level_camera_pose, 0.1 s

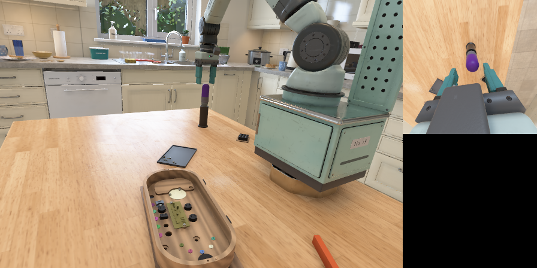R 28 155 1104, 0 100 0, 83 0 56, 61. Camera 370, 2 35 94, 100 -7 0
R507539526500600500583500556061

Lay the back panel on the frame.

R503534518501600500579499562030
